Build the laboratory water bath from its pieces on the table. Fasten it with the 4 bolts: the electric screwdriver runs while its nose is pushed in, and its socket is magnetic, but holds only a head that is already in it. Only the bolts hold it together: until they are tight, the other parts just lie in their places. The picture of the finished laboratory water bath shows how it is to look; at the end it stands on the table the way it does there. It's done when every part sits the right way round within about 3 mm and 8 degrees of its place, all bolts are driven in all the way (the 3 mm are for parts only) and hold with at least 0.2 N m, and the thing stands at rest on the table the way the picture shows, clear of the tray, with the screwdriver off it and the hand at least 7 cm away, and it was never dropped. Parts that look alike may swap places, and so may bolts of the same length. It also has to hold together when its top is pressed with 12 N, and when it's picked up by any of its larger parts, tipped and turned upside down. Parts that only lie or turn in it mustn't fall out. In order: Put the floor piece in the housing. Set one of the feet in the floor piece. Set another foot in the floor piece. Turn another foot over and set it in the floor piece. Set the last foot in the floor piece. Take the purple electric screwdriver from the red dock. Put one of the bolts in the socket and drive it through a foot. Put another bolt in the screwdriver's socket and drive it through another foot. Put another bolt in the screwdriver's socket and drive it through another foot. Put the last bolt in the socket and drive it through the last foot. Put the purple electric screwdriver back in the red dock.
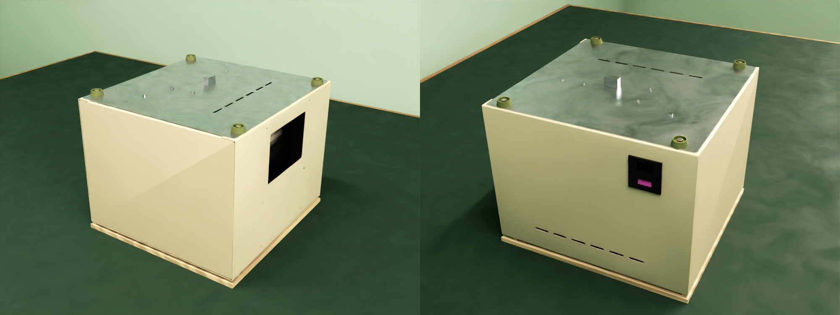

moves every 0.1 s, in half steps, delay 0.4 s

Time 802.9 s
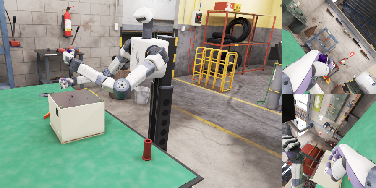C519 R378614627559480422420497440000t518536607i518558608m506543574r490540566l479539560e436625727 L388564634514491599599511487000t535436603i520463569m505464568r491468564l479470562e478600556

hold
hold
Lr499489487l499490485
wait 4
Lr499489488
hold
hold
hold
L502498488498496501500
L506496467500492500500
L508494436500488500500
L510492409500484500500l500489485
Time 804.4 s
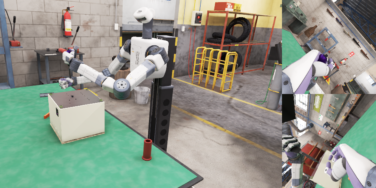C519 R378614627559480422420497440000t518536607i518558608m506543574r490540566l479539560e436625727 L388564634514491599599511487000t535436603i520463569m505464568r491468564l478470562e478600556

L510488394498480501500e551490446
L509488386500480500500
L510486388500480500500
L511484390500480500500e552486457
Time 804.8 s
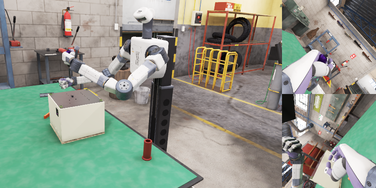C519 R378614627559480422420496440000t518536607i518558608m506543574r490540566l479539560e436625727 L388563625508490599599511493000t535436603i520463569m505464568r491468564l478470562e481600552

L511484390500478500500
L509486386500478500500
L509490386500480500500
L511492385500480500500
